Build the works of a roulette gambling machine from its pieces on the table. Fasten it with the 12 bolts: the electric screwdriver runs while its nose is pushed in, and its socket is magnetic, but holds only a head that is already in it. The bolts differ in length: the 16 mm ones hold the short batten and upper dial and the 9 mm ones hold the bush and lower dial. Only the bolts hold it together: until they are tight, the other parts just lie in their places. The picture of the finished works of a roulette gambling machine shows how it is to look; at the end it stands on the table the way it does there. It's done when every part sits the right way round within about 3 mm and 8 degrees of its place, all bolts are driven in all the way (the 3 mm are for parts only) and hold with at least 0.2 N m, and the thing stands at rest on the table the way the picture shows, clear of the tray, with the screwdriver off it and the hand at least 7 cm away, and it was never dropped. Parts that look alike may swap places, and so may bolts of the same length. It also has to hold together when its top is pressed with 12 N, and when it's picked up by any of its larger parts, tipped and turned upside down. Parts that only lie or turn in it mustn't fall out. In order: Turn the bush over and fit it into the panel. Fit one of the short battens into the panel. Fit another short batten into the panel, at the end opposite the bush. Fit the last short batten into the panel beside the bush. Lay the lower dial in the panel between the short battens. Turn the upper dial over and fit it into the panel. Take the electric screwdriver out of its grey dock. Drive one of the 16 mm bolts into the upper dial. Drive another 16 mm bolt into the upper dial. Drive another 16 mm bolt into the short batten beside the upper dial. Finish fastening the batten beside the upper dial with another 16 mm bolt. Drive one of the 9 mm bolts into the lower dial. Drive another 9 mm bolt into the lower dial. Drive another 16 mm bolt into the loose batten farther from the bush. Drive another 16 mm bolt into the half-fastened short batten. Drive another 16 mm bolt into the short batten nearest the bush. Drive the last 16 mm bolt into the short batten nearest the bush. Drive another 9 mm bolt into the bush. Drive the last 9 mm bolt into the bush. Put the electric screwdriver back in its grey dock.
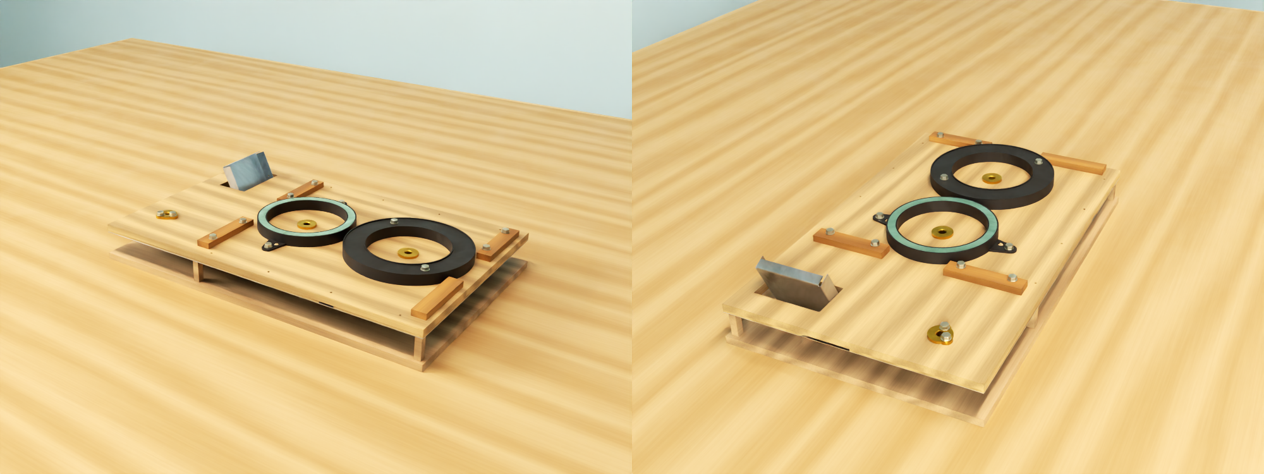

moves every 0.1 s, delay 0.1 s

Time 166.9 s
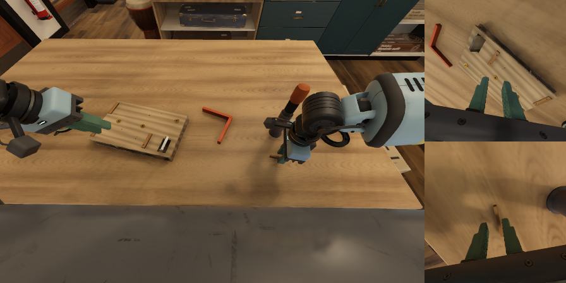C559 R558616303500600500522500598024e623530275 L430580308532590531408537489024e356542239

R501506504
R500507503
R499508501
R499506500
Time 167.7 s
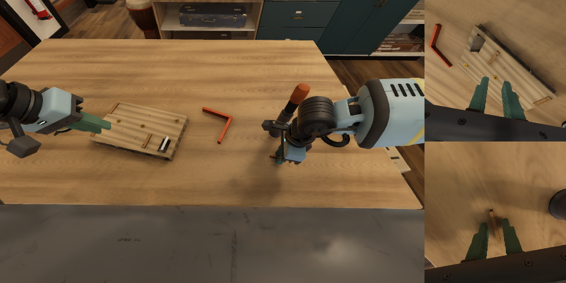C559 R558620305500600500522500598024e622533277 L430580308532590531408537489024e356542239

R500500500
hold
hold
hold
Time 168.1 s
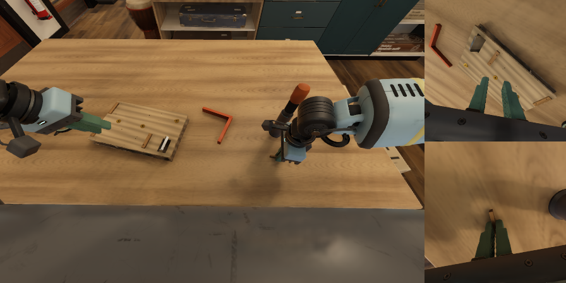C559 R558620305500600500522500598005e622533277 L430580308532590531408537489024e356542239

hold
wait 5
R500497500 L504499500501503499500
R500492500 L509498501502507498540
R499484501500499501500 L516497502503513497540
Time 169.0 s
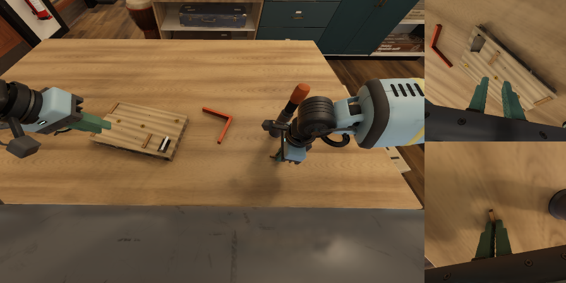C559 R558619305500600500522500598005e622532276 L431580308534589531408538492024e356542240

R497478501500497501500 L523495503505518496540
R492473502499491502500e498485499 L530494504507522494536
R485471504499485503500 L534494504509525493500
R475473505499477505500 L536494505511527492500
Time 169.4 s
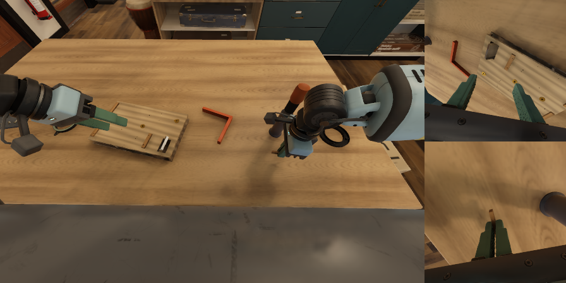C559 R555609305498600500512501599005e622526276 L442577309548583527413543523076e358545246

R466476505499470508500 L538494505513528491500
R462476505500466509500 L540493504514527490500
R461477505501464510500e483494514 L540491502516526489500
R461478506502464510500 L538491502517525488500e513517519
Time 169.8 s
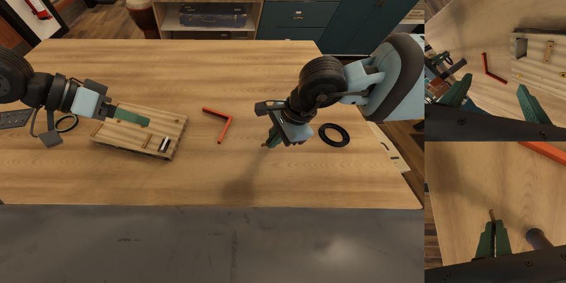C559 R540598308487599496466500594005e615524281 L459575311569571517437545564076e363551255

R460479507503465511500e480499515 L537493503518524488500
R460480506504466511500 L537494503518522488500
R459475507506466512500 L536491504519520488500
R460479504507465512500 L535497502516517489500
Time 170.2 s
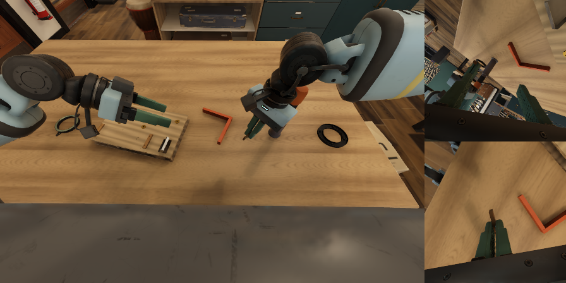C559 R524589308475596491424487564005e607525285 L477572311584553507473532591076e372561263

R460476505508466512500 L534497502514513490500
R464479504507469511500 L530499501510509493500
R468482504507473510500e480503510 L527502501507506495500
R477488503506481508500 L521505501
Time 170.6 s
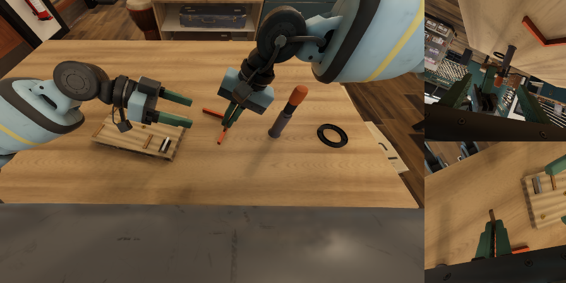C559 R507579310465592486407467519005e598527291 L491571311591541499494516599076e381569270

R486492501504488506500 L516506500
R494496501502494503500 L511505500500500500500
L508503500
L504502500
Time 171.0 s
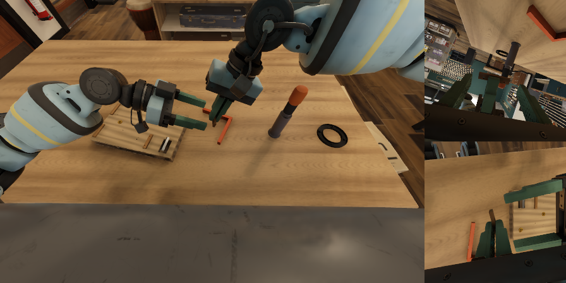C559 R502576311460591485408460502005e596528292 L498574312592540499495514599076e385572273

hold
hold
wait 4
L501500500
L502500500
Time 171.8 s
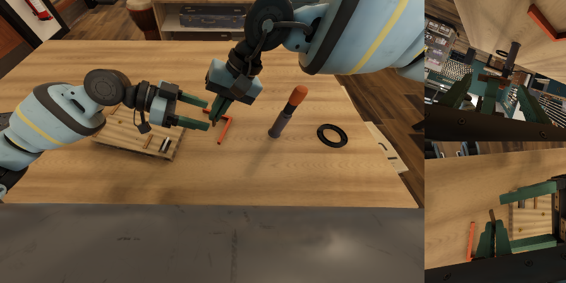C559 R502576311460591485408460502005e596528292 L498574312592540499495514599076e385572273

L504501500
L505502500
L506502499500500499500
L507502499
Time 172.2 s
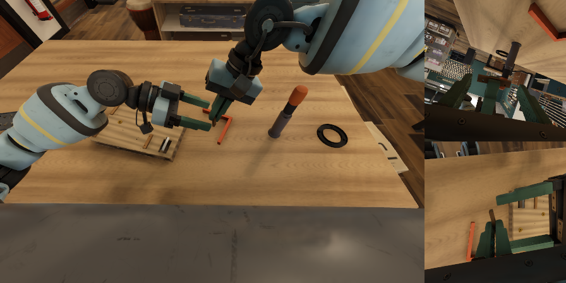C559 R502576311460591485408460502005e596528292 L500575312592540499495514599076e386572274

L507502499
L505502499
hold
L501500500
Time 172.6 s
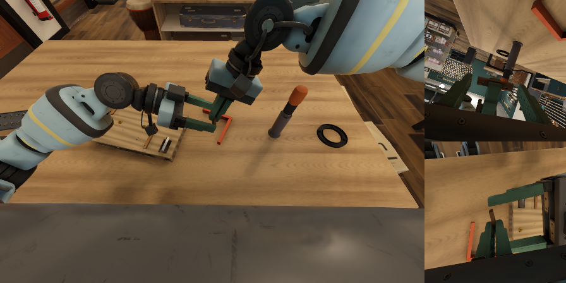C559 R502576311460591485408460502005e596528292 L503576311592539499495514599076e387573274

L501500500500500500460
L500500500500500500460
L500500500500500500460
L500500500500500500490
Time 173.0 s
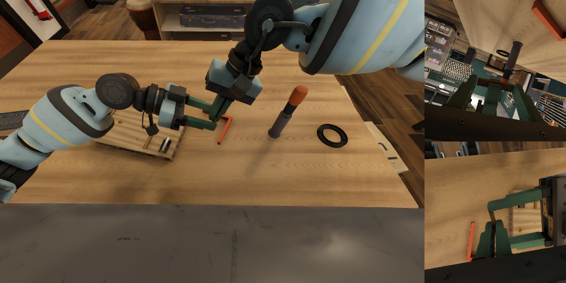C559 R501576311460591485408460502005e596528292 L503576311592539499495514599059e388573275

L500500500500500500490
L500500500500500500490
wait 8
R500500500500500500519
hold
hold
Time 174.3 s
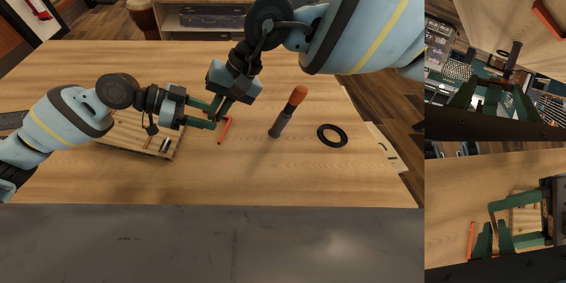C559 R502576311461591485408460502024e596528292 L503576311592539499495514599058e388573275

hold
hold
R501498500
R502494500
R505487501
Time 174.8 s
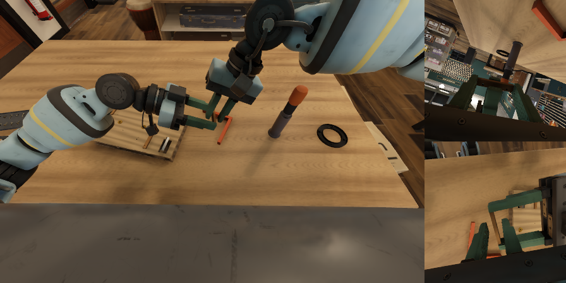C559 R502575311460591485408460502024e596528292 L503576311592539499495514599058e388573275

R509480503
R513477504 L498499500
R517476504501500500500 L494498500
R525482503503501499500 L488497501496498501500
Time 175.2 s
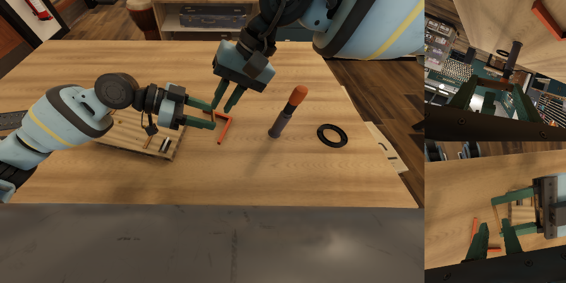C559 R507566313460591486408460502024e600524289 L502575311592539499495514599058e387573274

R533492502505502499500e528494484 L483498504492496504500
R540503497507503499500 L481501507486493507500e490485499
R546511492509504499500e543503471 L481507510478488511500
R548517490509504498500 L481513511473485513500e495486506
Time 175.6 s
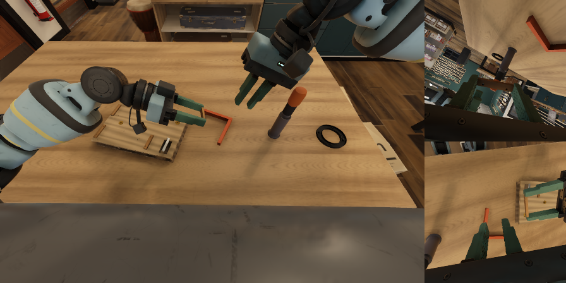C559 R525568311462592497408462502024e615526280 L494578314587548499481535592058e383568273

R548515493510504498500e540506463 L480511513473482514500
R550521494509504498500 L481518512472480515500
R550515495510504498500 L480511514474478515500
R551519492509504498500 L480514514474477516500
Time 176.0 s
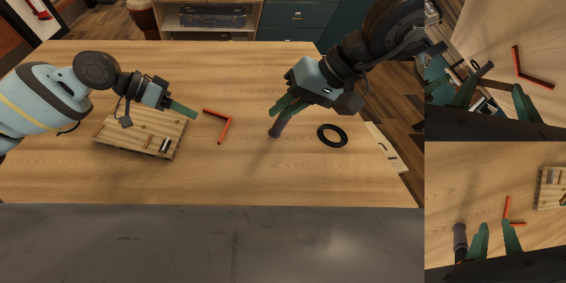C559 R547573308464592514407464502024e633529261 L485582320575566500447560561058e382560276

R551518491509504498500 L480513514475476515500
R549516491509503498500 L480513513477474515500
R544514493508503498500 L480513513479472515500
R533510496506503498500 L479512514480471515500
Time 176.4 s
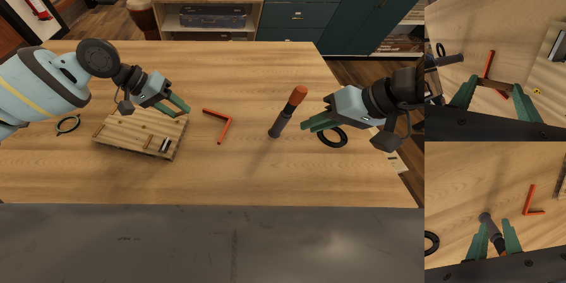C559 R568581305468590528406466502024e644536239 L476588326558582500419558512058e384555279

R520505498504502499500 L478512515482470515500e505486508
R509502500 L478513514484469515500
R503501500 L480513513485468515500
L480513513487468515500
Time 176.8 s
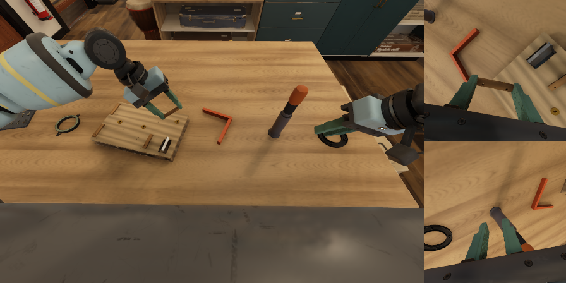C559 R573582304469590532406466502024e645537232 L467593332538593500416534459058e387550283

L480512513490467514500
L480511513492466514500e509491507
L480512513493466515500
L481512513495468514500
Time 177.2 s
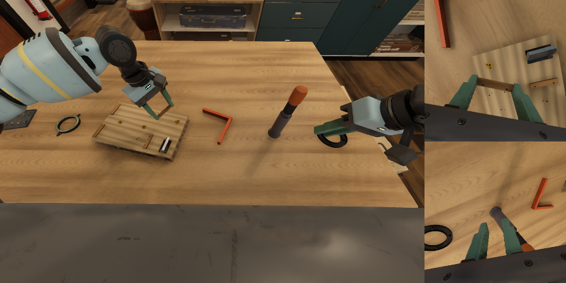C559 R573582304469590532406467502024e645536232 L458599338516599500443510419058e391547286

L482514511497471512500
L486514508498477510500
L491515505499485507500
L496515504500492504500
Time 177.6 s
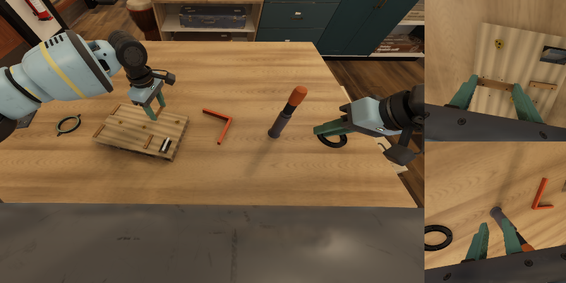C559 R573583304469590532406466503024e645537232 L451606342501600500474500404058e395548289

L499515502
L500512501
L500509501
L500505500
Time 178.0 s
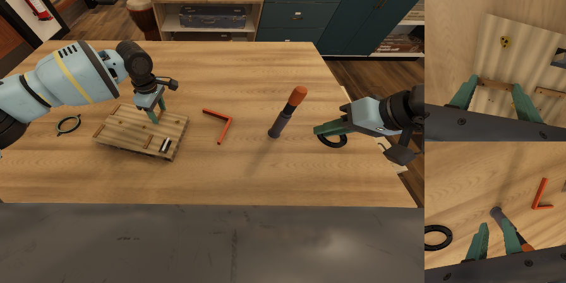C559 R573583304469590532406466502024e645537232 L451611343500600500476500403058e396551289

Le499497501
L500500500
hold
hold
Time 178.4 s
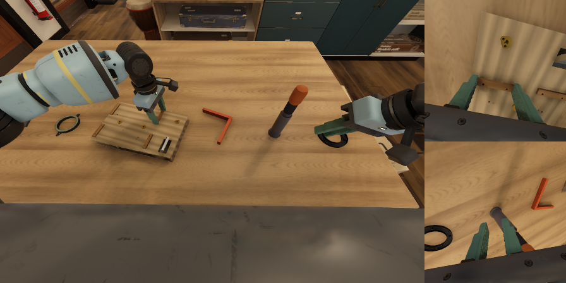C559 R573582304469590532406466502024e645537232 L451610342500600500476500403058e396549289

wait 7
L499501500
L498503500499499500500
L498505499498499499500
L499504499
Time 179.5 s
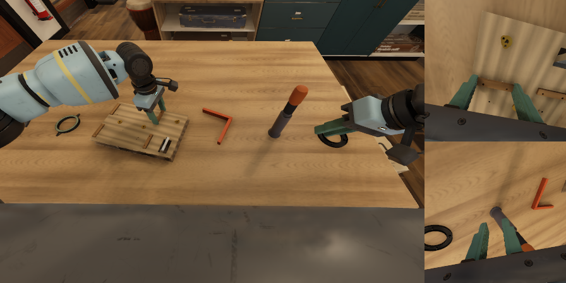C559 R573582304469590532406466502024e645537232 L450611342500600499477499403058e396550289

L499503500499500500500
L500502501
hold
hold
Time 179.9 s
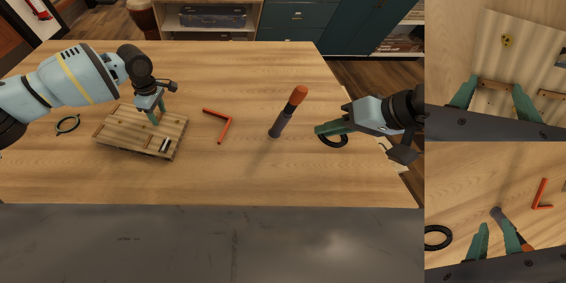C559 R573582304469590532406466502024e645537232 L450613342501600498477498403058e396551289

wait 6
L500501500
L500502501
L500503501499499500500
hold
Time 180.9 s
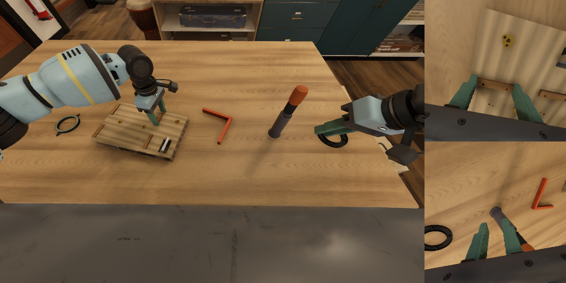C559 R573582304469590532406466502024e645537232 L450613343501600497477497403058e397551289

L500502500
hold
hold
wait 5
L499502500499500500515
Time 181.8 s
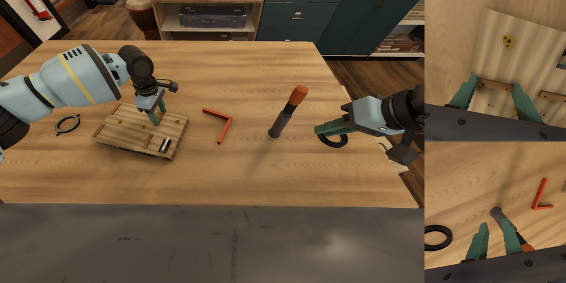C559 R573582304469590532406466502024e645537232 L451613343501600497478497403058e397551289

L499502500499500500512
R500500501 L500502501500500500500
hold
L500502501
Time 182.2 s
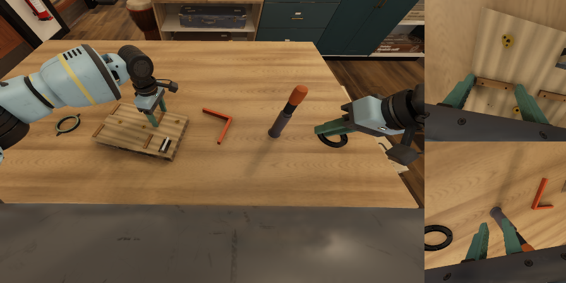C559 R573582304469590532406466502024e645537233 L450613343500600497478497403069e397551289

hold
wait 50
L500500501
L500496501
L499489501500501500500
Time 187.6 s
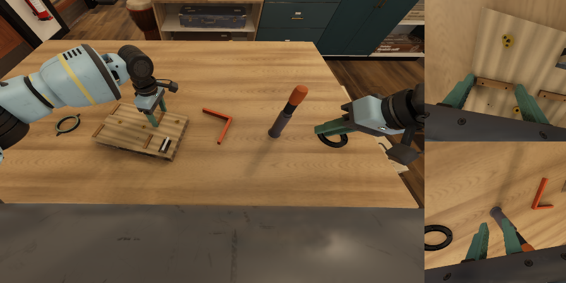C559 R573582304469590532406466503024e645537232 L450612343500600497477497403070e397551289

L496482501500502500500
L488481501500506500500
L478483500500511500500
L466491500500516499500
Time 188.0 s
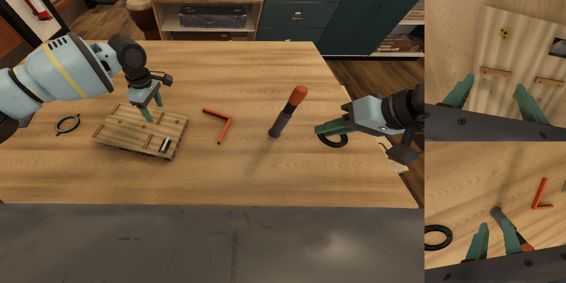C559 R573582304469590532406466502024e645537232 L445605343500600497468497405070e393547287

L456498500500521499500e476495484
R500500500 L451502500500524500500
L450500500501525500534
L449501500501525499500
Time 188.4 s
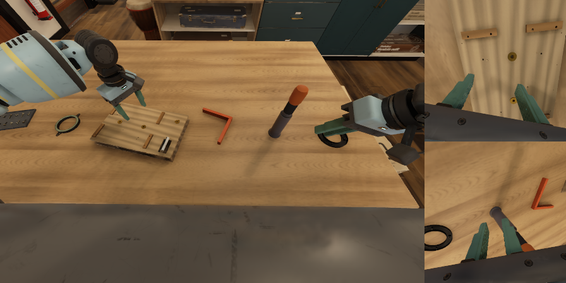C559 R574582304469590532406466502024e645537232 L424605343500600498438498422078e382546280

L449504499500525499500e481497481
L450505497500526500500
L451503495501526500500
L451502496501525500500
